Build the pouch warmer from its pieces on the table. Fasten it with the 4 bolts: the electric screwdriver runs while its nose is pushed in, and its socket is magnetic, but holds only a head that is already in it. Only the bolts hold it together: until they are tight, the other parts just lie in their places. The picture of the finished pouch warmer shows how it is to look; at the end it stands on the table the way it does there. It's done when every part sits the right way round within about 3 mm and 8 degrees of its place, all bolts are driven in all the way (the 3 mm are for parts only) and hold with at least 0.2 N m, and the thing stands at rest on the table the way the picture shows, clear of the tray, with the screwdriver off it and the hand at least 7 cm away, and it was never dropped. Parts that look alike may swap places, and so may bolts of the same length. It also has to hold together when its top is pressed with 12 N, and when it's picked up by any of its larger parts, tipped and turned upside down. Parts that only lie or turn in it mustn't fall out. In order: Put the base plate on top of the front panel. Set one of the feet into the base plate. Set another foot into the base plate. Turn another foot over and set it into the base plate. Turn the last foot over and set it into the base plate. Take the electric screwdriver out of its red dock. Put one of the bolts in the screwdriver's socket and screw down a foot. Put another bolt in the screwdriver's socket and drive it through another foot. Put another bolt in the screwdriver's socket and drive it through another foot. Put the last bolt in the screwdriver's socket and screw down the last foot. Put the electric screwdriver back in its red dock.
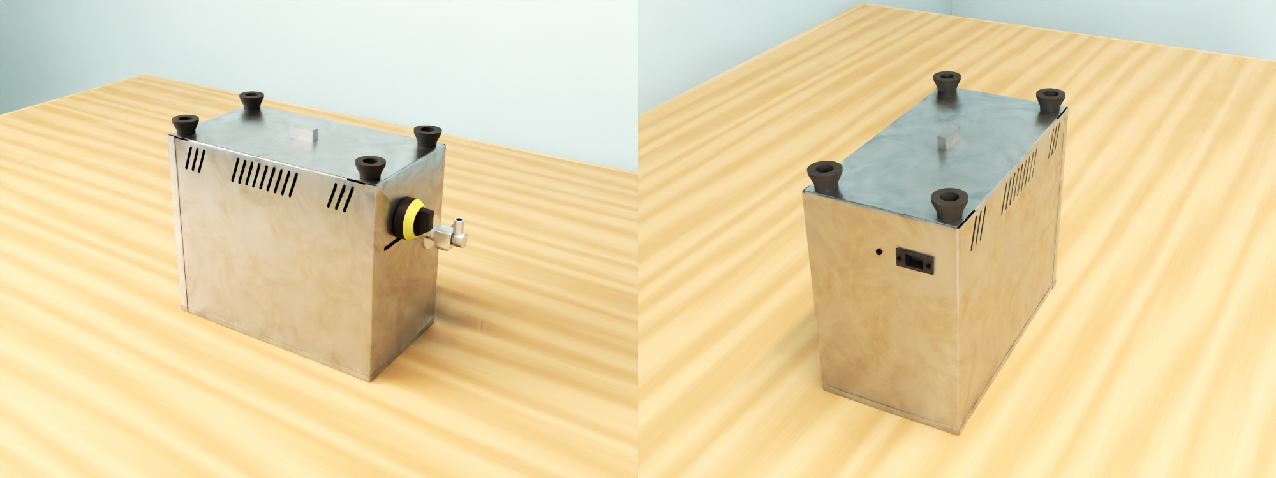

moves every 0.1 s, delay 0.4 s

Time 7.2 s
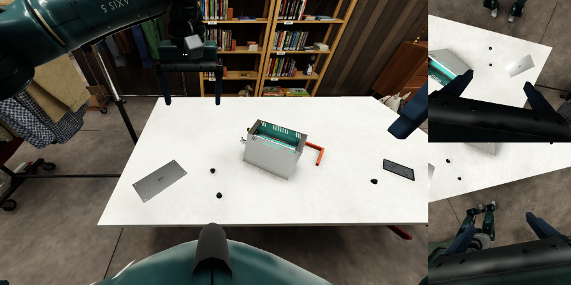C543 R575538295500600500600500499110e623503241 L487554345500600501400500501110e423518310

hold
B501497500
B503493500
B505489500
L501500501 B506486500
B508482500
B510478500
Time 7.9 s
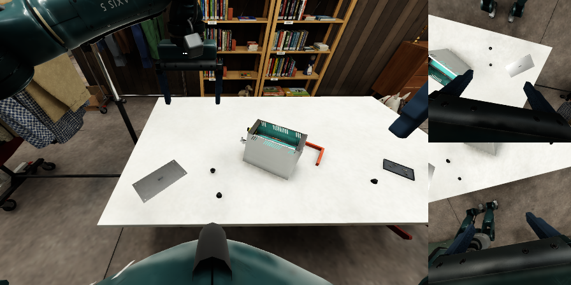C543 R575538295500600500600500499110e624503241 L487554345500600501400500501110e424518311

R501500500 B511475499
B512472499
B513470500
B515467500
